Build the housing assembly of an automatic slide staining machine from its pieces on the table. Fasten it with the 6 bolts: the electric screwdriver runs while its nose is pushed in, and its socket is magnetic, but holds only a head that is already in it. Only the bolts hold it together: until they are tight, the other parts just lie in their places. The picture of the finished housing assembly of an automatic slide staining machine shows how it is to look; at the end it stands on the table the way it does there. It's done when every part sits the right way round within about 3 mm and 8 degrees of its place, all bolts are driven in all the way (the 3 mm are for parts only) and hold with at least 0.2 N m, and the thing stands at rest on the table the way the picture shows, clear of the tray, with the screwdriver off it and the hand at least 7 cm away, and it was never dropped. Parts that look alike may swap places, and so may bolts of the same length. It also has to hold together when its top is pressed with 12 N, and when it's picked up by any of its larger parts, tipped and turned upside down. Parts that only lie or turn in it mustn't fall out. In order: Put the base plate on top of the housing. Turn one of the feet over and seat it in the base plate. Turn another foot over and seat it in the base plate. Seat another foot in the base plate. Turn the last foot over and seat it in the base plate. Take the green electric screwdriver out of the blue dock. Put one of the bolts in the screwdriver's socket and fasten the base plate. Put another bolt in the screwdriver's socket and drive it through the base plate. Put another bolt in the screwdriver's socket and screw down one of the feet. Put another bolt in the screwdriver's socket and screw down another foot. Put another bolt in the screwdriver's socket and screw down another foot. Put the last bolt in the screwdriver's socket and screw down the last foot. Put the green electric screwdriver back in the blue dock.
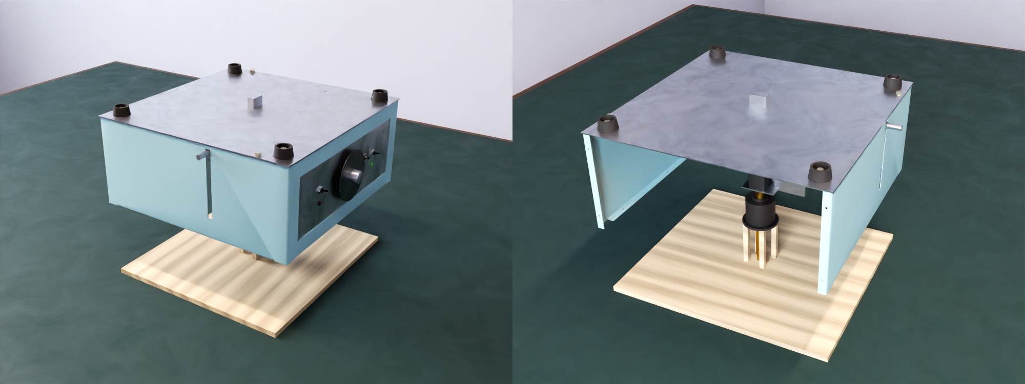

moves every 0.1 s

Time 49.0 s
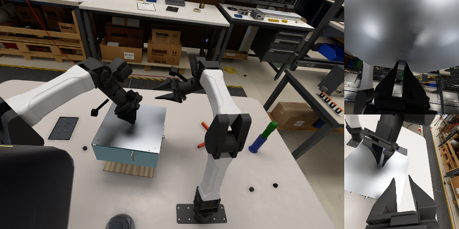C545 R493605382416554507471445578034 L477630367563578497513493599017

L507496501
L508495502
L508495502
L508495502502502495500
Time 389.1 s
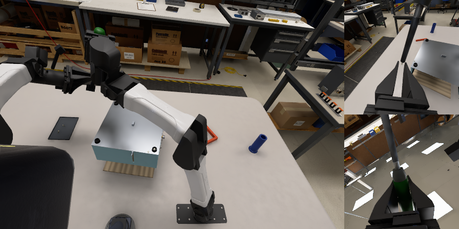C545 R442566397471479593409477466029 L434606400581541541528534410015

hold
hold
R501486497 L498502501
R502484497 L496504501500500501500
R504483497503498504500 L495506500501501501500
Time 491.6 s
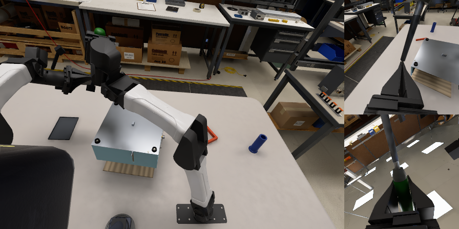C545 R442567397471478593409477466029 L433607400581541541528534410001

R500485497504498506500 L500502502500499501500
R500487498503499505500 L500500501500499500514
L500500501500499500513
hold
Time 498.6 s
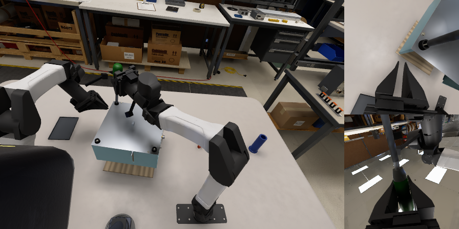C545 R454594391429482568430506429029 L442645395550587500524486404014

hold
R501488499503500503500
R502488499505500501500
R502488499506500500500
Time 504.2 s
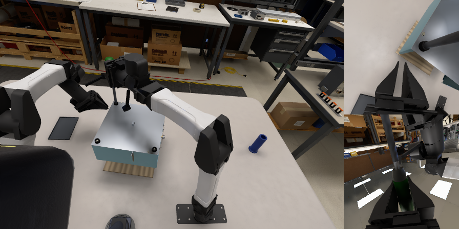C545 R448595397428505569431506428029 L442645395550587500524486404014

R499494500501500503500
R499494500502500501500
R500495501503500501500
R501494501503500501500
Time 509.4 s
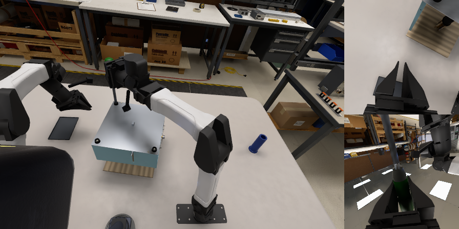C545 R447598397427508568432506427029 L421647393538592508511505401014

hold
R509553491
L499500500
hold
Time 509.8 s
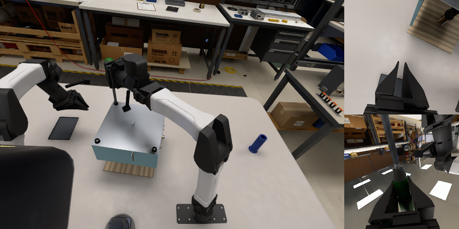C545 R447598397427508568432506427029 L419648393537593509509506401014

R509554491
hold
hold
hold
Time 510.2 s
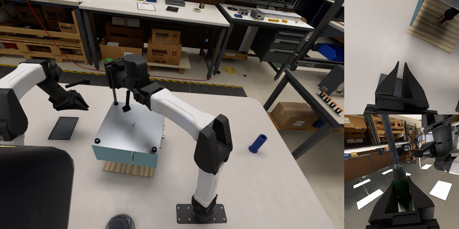C545 R447598397427508568432506427029 L419648393537593509509506401014

hold
hold
hold
hold
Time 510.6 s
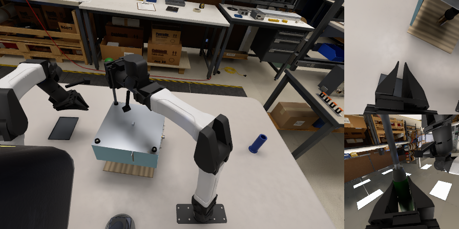C545 R447598397427508568432506427029 L419648393537593509509506401014

hold
hold
R509553492
hold
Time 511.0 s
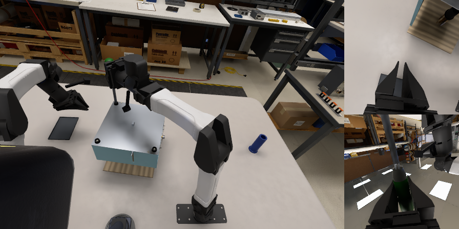C545 R447598398427508568432506427029 L419648393537593509509506401014

R509553491
hold
hold
hold
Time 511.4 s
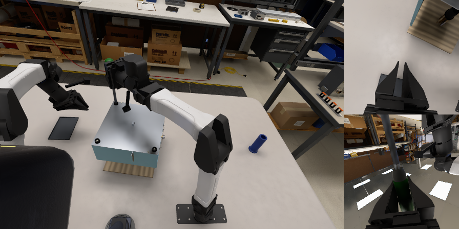C545 R447598397427508568432506427029 L419648393537593509509506401014

hold
hold
R509553492
hold
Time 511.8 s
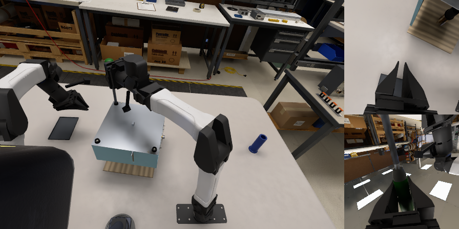C545 R447599398427509568432506427029 L419648393537593509509506401014

R509553491
hold
hold
R509553491
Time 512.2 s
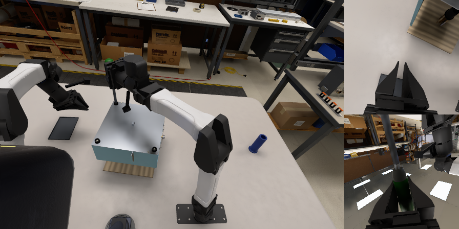C545 R447599398427509568432506427029 L419648393537593509509506401014

hold
hold
hold
R509553491
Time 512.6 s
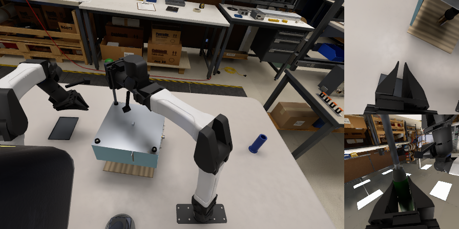C545 R447599398427509568432506427029 L419648393537593509509506401014

hold
hold
hold
R509546493487501487500
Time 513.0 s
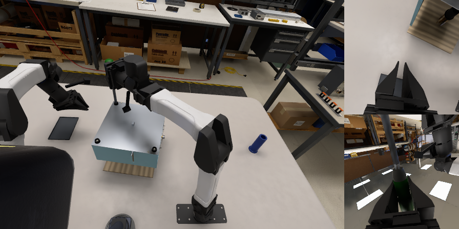C545 R447599397427508568432506427029 L419648393537593509509506401014

R506533496490501490500
R504520498494500494500
R502507500497500498500
R500501501499500500500
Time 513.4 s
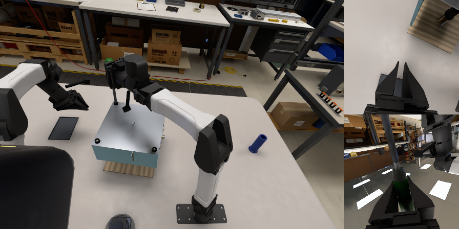C545 R447597398427506568432506427029 L419648393537593509509506401014

R499502501
R499503500500500499500
hold
R500503501
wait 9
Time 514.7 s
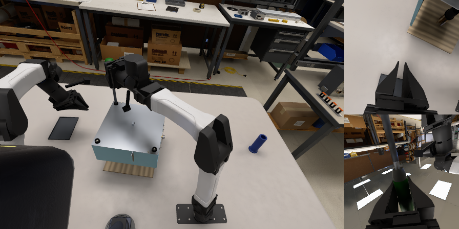C545 R447597398427506568432506427029 L419648393537593509509506401014

hold
hold
hold
hold
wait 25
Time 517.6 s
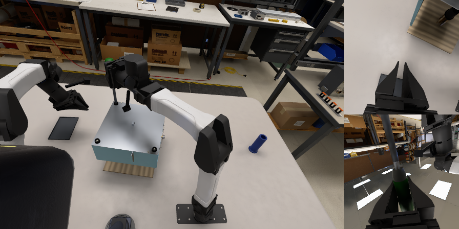C545 R447597398427506568432506427029 L419648393537593509509506401014

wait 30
R500499501500500500500
R499489502503500503500
R498479502505500505500
R498475501
R498470501
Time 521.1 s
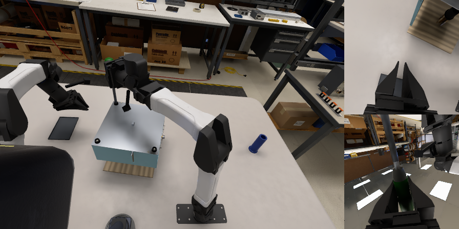C545 R447596398427507568432506427029 L419648393537593509509506401014

R499464501
R501458500
R503453497506500507500
R507455495505501505500
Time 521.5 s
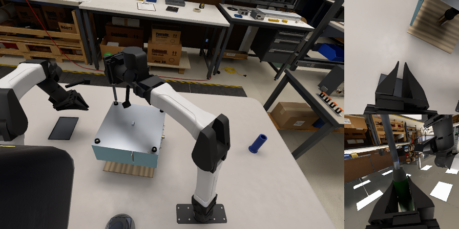C545 R447590398427507568432506427029 L419648393537593509509506401014

R520467494501503501500
R532478496498504498500
R546486502497507498500
R554490509498510498500
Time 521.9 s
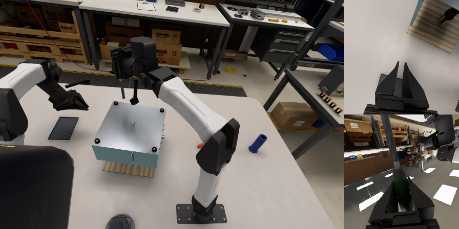C545 R459585397432515571429506430029 L419648393537593509509506401014

R557492515499512499500
R556492518500512500500
R557493520501513501500
R558493519502514501500
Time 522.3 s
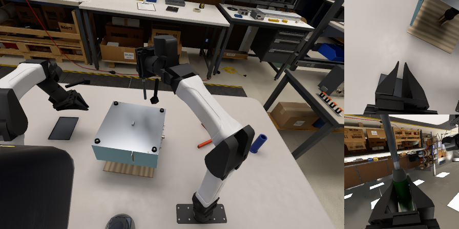C545 R480587403445523580419506442029 L419648393537593509509506401014

R558493518502514501500
R558494516502514501500
R557496515503514501500
R558497513503514501500
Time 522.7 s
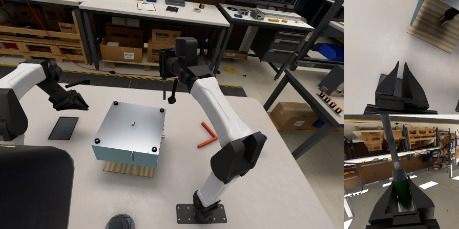C545 R500589409459526587411506456029 L419648393537593509509506401014

R559496511503514502500
R561495509504515502500
R561495508504515501500
R561496506505515501500
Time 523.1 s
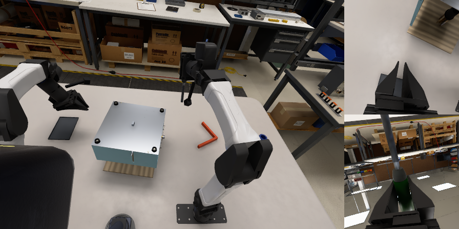C545 R525593413478529593403506475029 L419648393537593509509506401014

R561496504505515501500
R561497501505515500500
R561496499506515500500
R561496496506515500500
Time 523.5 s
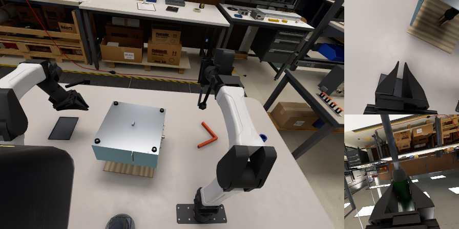C545 R548597413497529596400507495029 L419648393537593509509506401014

R560496495506515500500
R559496494507515499500
R558496492507516499500
R558496488507516499500
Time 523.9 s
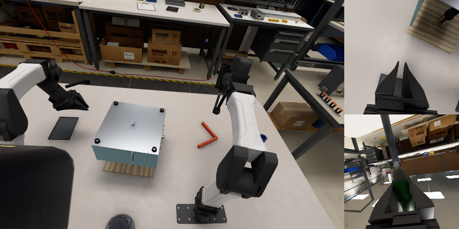C545 R568600411514528595401507512029 L419648393537593509509506401014

R558495485507516498500
R559495482508516498500
R560496480508515497500
R560497478508515497500
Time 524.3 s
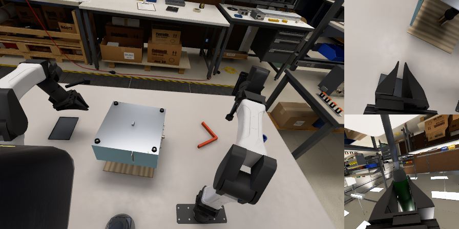C545 R592604403535526590407507535029 L419648393537593509509506401014

R558496476508516496500
R556495475508516495500
R555493475509515494500
R555492474510515493500
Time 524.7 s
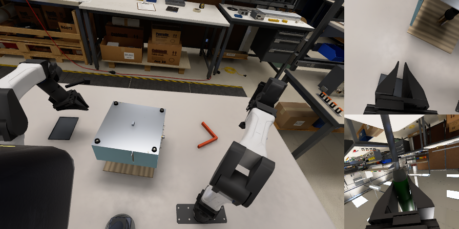C545 R613607394553521582416507553029 L419648393537593509509506401014

R555491474511515492500
R552492477511514491500
R545495482510511490500
R534500487509508491500
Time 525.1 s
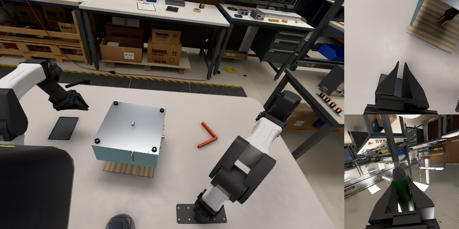C545 R630609386567512573426507567029 L419648393537593509509506401014

R522507493508505492500
R512513498
R506519501
R504522502
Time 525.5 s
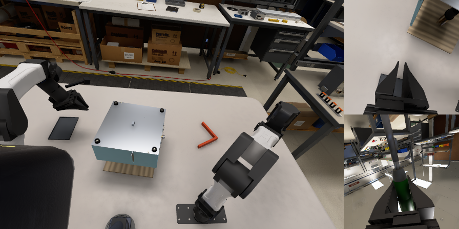C545 R638619383571506570430507571029 L419648393537593509509506401014

R503524503
R502524503
R502524502504500496500
R502522501
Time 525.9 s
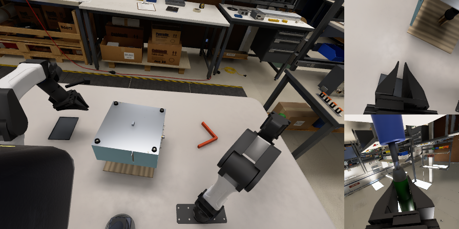C545 R638632384571507570430507571029 L419648393537593509509506401014

R502519501503500497500
R501515501502500498500
R500512501501500499500
R501508500501500499500
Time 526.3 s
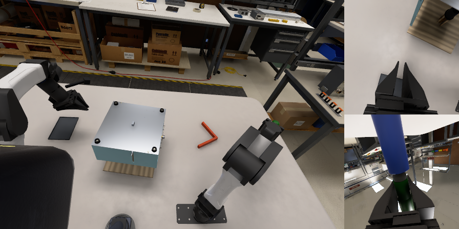C545 R638644383571509570430507571029 L419648393537593509509506401014

R501506500
R501504500501501500500
R501504500
hold
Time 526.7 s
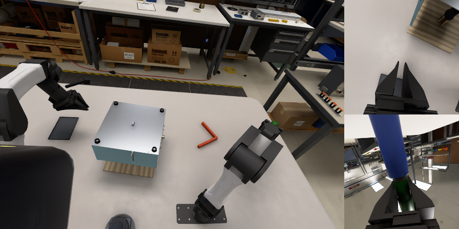C545 R637646384571508570429507571029 L419648393537593509509506401014

hold
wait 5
R501504499499501501533
hold
hold
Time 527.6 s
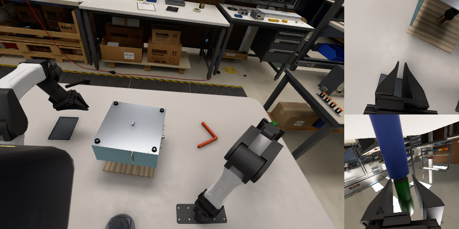C545 R638646384571508570430507571061 L419648393537593509509506401014

hold
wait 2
R499502498
R497502496
R494501492
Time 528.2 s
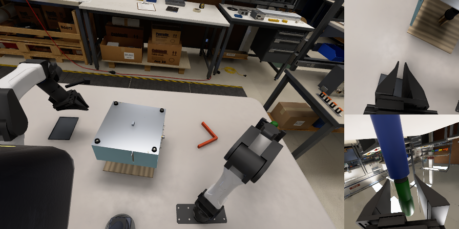C545 R637646383571508570430507571062 L419648393537593509509506401014

R489499488
R484498485
R480498482
R480498480
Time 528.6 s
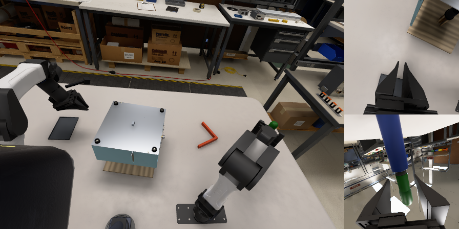C545 R632645378571509570430507571062 L419648393537593509509506401014

R480498480
R482499483
R487499487
R491499492
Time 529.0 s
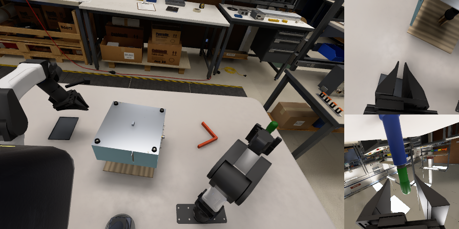C545 R626645372571509570430507571062 L419648393537593509509506401014

hold
R499501498
R500501499
hold
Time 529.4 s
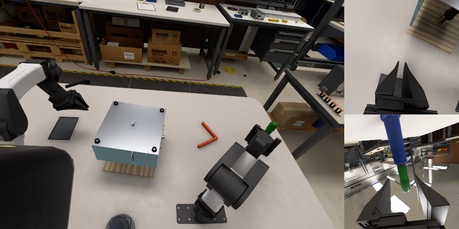C545 R625645370571509569430507571062 L419648393537593509509506401014

hold
hold
hold
hold
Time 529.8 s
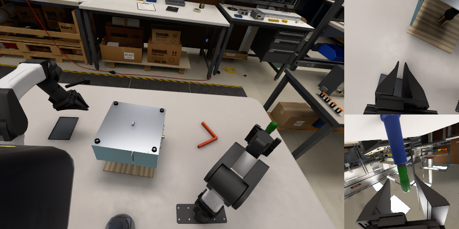C545 R625645370571509569430507571062 L419648393537593509509506401014

hold
hold
hold
hold
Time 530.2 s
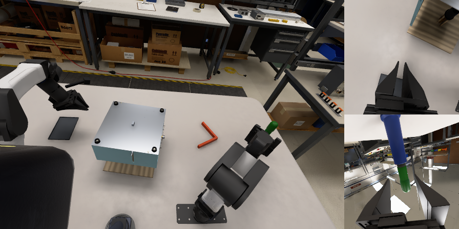C545 R625645370571509569430507571062 L419648393537593509509506401014

done
